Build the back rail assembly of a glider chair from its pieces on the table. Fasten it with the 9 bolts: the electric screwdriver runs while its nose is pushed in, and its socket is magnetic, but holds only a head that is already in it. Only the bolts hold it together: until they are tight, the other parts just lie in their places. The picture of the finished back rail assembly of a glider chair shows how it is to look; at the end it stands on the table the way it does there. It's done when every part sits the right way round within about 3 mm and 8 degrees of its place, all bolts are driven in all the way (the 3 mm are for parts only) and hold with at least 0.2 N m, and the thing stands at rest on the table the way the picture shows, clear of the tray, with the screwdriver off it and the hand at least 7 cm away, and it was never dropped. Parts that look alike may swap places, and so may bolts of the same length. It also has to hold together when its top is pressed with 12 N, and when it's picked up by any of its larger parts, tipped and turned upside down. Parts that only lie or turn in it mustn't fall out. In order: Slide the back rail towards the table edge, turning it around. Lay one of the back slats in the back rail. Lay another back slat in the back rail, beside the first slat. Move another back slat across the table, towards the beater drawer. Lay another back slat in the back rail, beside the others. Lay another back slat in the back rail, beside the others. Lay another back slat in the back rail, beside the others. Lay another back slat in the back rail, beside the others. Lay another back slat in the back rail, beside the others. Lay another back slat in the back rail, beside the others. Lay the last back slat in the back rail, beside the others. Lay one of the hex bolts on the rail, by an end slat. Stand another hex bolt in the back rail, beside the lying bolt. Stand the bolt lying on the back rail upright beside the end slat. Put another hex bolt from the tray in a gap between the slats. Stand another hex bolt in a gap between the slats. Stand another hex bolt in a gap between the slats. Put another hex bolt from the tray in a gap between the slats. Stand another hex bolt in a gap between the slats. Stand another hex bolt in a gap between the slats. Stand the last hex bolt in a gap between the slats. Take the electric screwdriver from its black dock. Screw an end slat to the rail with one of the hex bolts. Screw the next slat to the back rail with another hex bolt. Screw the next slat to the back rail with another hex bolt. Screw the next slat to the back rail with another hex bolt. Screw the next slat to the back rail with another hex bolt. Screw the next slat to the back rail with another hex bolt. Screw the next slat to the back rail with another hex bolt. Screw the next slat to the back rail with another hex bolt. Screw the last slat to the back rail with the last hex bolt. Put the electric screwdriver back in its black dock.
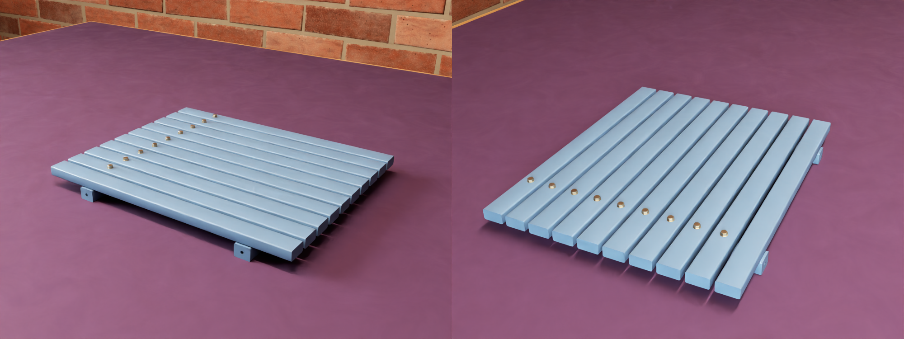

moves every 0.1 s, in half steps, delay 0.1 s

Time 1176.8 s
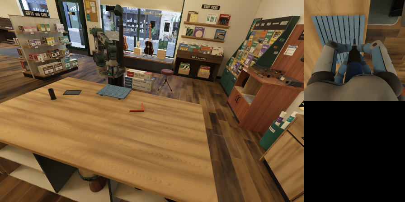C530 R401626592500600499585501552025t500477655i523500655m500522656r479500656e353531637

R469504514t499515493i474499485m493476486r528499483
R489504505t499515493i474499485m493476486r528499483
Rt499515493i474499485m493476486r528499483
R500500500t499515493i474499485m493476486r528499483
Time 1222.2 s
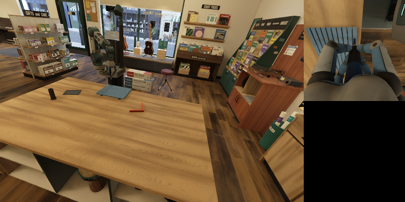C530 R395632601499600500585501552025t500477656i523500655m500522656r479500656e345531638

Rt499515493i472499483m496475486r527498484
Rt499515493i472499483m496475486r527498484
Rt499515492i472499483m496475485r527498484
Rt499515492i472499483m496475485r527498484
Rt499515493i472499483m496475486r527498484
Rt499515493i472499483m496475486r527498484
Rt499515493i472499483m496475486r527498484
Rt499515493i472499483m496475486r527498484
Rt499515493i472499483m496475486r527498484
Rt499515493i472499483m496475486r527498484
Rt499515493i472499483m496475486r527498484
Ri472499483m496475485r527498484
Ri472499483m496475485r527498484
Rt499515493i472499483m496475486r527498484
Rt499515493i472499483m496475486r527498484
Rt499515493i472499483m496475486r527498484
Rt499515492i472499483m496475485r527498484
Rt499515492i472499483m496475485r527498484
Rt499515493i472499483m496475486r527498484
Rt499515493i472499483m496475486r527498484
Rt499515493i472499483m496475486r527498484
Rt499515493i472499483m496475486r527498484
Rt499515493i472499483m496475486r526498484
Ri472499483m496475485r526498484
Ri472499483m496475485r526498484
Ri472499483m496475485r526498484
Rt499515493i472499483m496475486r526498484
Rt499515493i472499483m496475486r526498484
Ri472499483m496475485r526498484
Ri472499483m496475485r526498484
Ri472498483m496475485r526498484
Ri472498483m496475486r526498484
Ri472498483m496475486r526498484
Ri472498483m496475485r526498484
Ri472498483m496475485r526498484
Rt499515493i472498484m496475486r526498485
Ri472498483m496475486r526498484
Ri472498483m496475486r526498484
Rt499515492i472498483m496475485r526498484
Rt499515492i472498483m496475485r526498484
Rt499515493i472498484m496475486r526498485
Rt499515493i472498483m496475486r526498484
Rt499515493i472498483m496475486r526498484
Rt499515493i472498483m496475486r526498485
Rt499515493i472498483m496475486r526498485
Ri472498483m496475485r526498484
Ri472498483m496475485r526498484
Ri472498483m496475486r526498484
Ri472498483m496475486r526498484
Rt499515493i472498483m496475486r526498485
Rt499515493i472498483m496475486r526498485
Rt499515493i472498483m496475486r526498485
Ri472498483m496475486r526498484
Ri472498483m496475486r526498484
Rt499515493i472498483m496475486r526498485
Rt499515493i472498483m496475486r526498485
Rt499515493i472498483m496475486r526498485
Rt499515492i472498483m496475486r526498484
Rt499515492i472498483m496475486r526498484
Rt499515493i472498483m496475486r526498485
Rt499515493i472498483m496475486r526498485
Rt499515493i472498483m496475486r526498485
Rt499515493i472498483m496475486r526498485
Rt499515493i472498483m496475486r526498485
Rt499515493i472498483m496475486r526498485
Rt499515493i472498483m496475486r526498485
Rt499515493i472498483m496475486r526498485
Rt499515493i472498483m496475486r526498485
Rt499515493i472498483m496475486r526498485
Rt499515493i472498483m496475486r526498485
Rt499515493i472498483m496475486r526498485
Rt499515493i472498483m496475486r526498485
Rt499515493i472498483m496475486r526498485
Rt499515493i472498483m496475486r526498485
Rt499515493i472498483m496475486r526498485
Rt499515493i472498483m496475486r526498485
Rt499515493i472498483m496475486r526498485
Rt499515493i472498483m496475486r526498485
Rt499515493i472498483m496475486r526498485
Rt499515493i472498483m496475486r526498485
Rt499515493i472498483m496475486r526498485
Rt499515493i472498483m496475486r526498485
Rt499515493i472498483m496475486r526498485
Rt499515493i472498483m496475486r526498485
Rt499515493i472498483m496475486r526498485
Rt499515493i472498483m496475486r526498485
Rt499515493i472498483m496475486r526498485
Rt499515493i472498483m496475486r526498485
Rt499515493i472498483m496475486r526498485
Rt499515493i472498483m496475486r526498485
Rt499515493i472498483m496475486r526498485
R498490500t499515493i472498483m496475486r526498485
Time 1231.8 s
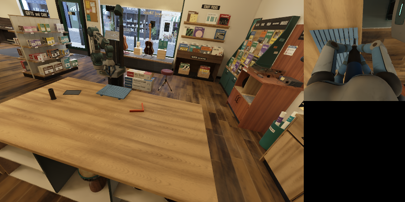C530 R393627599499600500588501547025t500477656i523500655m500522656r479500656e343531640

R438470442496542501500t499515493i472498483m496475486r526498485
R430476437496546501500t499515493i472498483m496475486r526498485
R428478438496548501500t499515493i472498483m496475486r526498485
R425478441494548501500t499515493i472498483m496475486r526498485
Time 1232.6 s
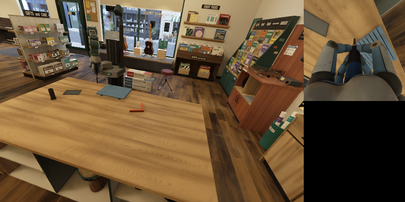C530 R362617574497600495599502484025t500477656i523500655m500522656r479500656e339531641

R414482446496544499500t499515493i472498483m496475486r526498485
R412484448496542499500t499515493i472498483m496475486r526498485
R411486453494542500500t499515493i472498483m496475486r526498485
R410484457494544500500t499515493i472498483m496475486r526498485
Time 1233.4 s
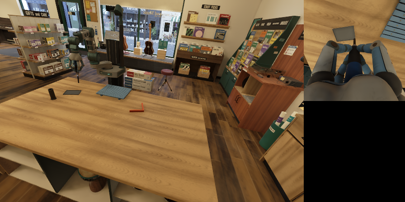C530 R322610552496599491565496424025t500477656i523500655m500522656r479500656e333533629

R407482468493540498500t499515493i472498483m496475486r526498485
R410484469494538500500t499515493i472498483m496475486r526498485
R413484468494536500500t499515493i472498483m496475486r526498485
R429486465496528499500t499515493i472498483m496475486r526498485
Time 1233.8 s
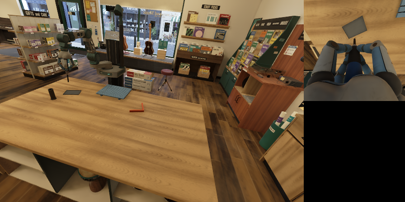C530 R302607545494599488541492409025t500477656i523500655m500522656r479500656e327535622

R446490460496520499500t499515493i472498483m496475486r526498485
R464498456t499515493i472498483m496475486r526498485
R476502455496502501500t499515493i472498483m496475486r526498485
R477502452t499515493i472498483m496475486r526498485
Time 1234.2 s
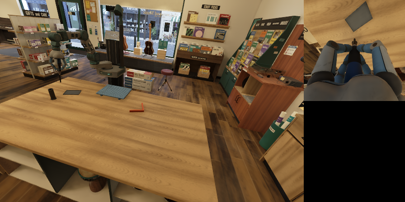C530 R294607538494599487533490406025t500478656i523500655m500522656r479500656e323539615

R477502452497500503500t499515493i472498483m496475486r526498485
R477502452t499515493i472498483m496475486r526498485
R477500452t499515493i472498483m496475486r526498485
R478500454496500501500t499515493i472498483m496475486r526498485
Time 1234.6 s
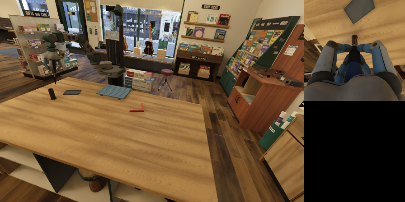C530 R288607526493599486533489406025t500478656i523500655m500522656r479500656e320548602

R481500457t499515493i472498483m496475486r526498485
R486498469t499515493i472498483m496475486r526498485
R491500480t499515493i472498483m496475486r526498485
Rt499515493i472498483m496475486r526498485
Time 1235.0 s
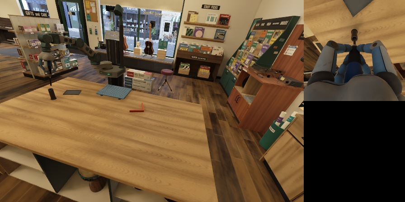C530 R285608519493599485533488406025t500478656i523500655m500522656r479500656e318556594

R498496499t499515493i472498483m496475486r526498485
Rt499515493i472498483m496475486r526498485
Rt499515493i472498483m496475486r526498485
Rt499515493i472498483m496475486r526498485
Ri472498483m496475486r526498485
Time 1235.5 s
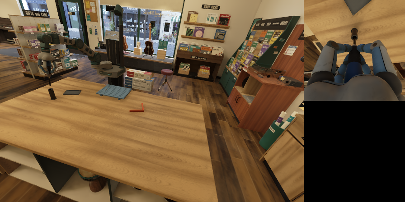C530 R284608518493598484533487406025t500478656i523500655m500522656r479500656e318556594

Ri472498483m496475486r526498485
Ri472498483m496475486r526498485
Ri472498483m496475486r526498485
Ri472498483m496475486r526498485
Ri472498483m496475486r526498485
Ri472498483m496475486r526498485
Ri472498483m496475486r526498485
Ri472498483m496475486r526498485
R500500500t499512495i476498486m496479489r521498489
R500504500t499509496i480498489m496484492r516498492
R500508500t499507498i483498492m496487494r513498494
R500514498t499505498i486498493m496490495r511498495
R500520498t499504498i488499495m496491496r509498496
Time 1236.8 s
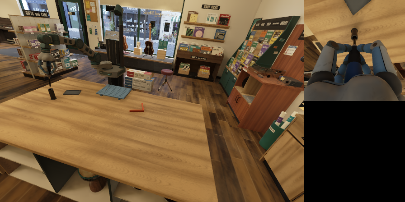C530 R284609518493599484533488406026t500477656i523500655m500522656r478500656e317556594

R497524497i490499495m496492496r508498496
R497526497i491499496m496493497r508498496
R499526496i491499496m496493497r509498496
R501526496i492499496m496494497r510498495
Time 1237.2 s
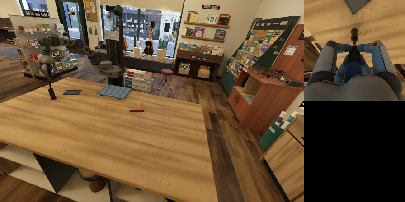C530 R284614518493599484533488406027t500477656i523500656m500522656r478500656e317557594

R499524496t500504499i492499497m496494497r509498496
R498522499i492499497m496494497r509498496
R500516498m496494497r508498496
R500510498m496494497r508498496
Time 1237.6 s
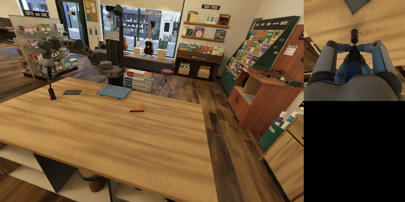C530 R283620517493599484533488406027t500477656i524500656m500523656r478500656e316557593

R502508500m496494497r508498496
R500508500m496494497r508498496
R497512497i492499497m496494498r508498497
R497518495502500500500i492499497m497494498r508498497
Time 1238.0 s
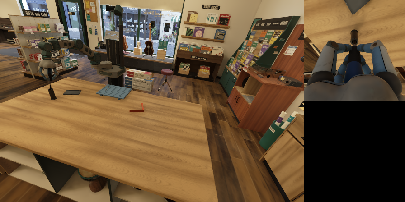C530 R283623516493599484533488406027t500477656i524500656m500523656r478500656e316559593

R499522494i492499497m497494498r508498497
R498526492504500499500m497494497r508498496
R494524491506500499500m497494497r508498496
R493524489505500497500m497494497r508498496
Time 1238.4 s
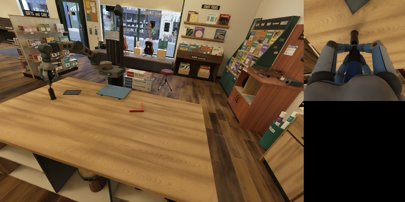C530 R283628515493599486533489406027t500477657i524500656m500523657r478500656e316562590

R493524489503500497500m497494497r508498496
R496524491504500499500m497494497r508498496
R498524492m497494497r508498496
R499524494m497494497r508498496
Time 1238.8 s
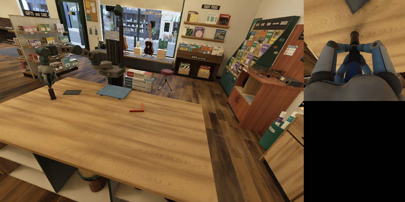C530 R282633513495599490533492406027t500477656i524500656m500523656r478500656e314571585

R498516499m497494497r508498496
R500508498m497494498r508498497
Rm497494498r508498497
R500498500m497494497r508498496
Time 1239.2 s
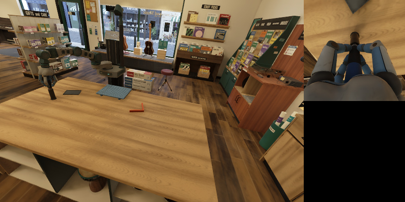C530 R281638512495599491533493406027t500477656i524500656m500523656r478500656e314574584

Rm497494497r508498496
Rm497494497r508498496
R500498500m497494497r508498496
Rm497494497r508498496
Rm497494497r508498496
R500500500t500502499i494500498m498496499r506499498
Rt500501500i498500500m499499500r502500500
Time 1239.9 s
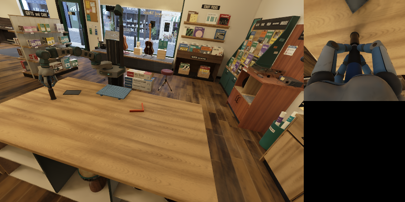C530 R281638512495599490533493406027t500477656i524500656m500523656r478500656e314573584

Rt500499500i501500500m500501500r499500500
Rt500497500i503500500m500503500r497500500
Rt500494500i505500500m500505500r494500500
Rt500481500i520500500m500518500r481500500
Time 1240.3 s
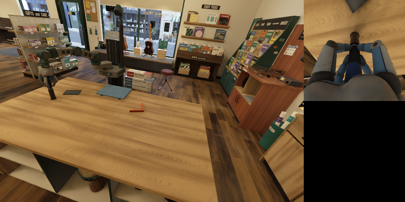C530 R281638512495599490533492406034t500473657i527500656m500526657r474500657e314573584

Rt500476501i528500501m500528501r472500501
Rt500478500i522500500r476500500
Rt500488500i512500500
Ri505500500
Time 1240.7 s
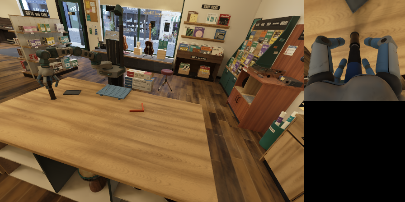C530 R281638512495599490533492406086t500447657i552500657m500552658r448500658e314573584

hold
Rt500499500
Rm500501500
hold
R500498500
R500496500
R500490502
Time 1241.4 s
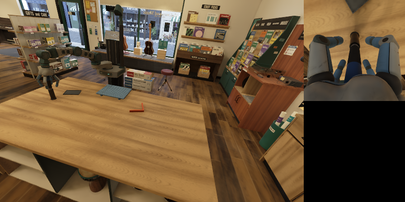C530 R281637512495599490533492406090t500446657i554500657m500554658r446500657e314573584

R503478503498500500500
R504462507
R505446513496500501500
R506436515494500501500
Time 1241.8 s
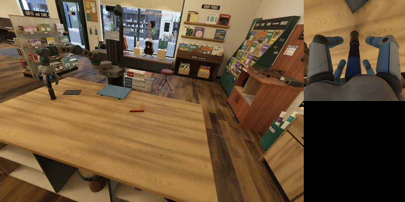C530 R282630513494599488533491406090t500446657i554500657m500554658r446500657e315567587

R506432515494500501500e503458528
R505430513497500503500
R505432513497500503500
R508434515494500501500
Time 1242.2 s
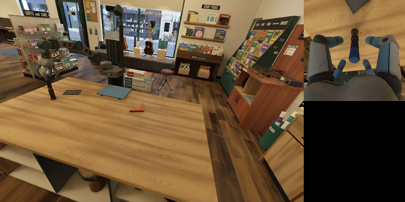C530 R283615516492598484533488406090t500446657i554500657m500554658r446500657e317559592

R508438515496500501500
R505444511496500501500
R506458507
R501472506499500502500
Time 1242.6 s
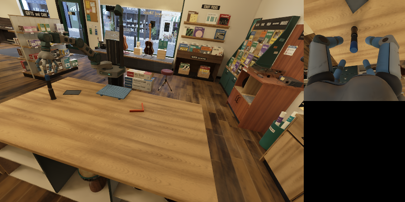C530 R285603519491598481533485407090t500446657i554500657m500554658r446500657e318554596

R500486502
hold
hold
hold
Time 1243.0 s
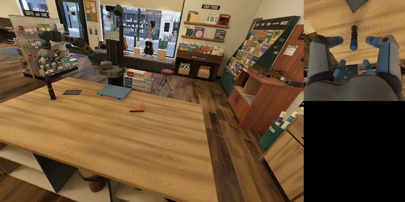C530 R285602519491598481533485407090t500446657i554500657m500554658r446500657e320553595

hold
hold
hold
hold
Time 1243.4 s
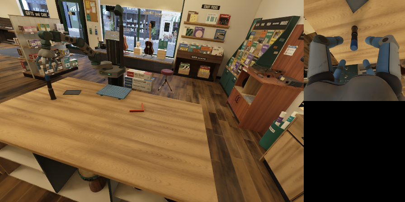C530 R285602519491598481533485407090t500446657i554500657m500554658r446500657e320553595

hold
hold
hold
hold
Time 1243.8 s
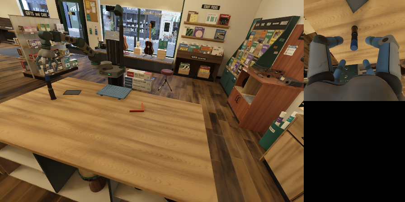C530 R285602519491598481533485407090t500446657i554500657m500554658r446500657e320553595

hold
hold
hold
hold
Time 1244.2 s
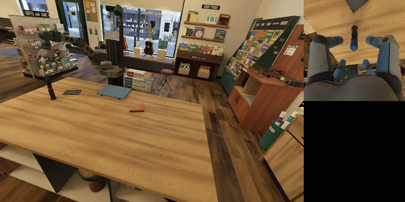C530 R285602519491598481533485407090t500446657i554500657m500554658r446500657e320553595

done
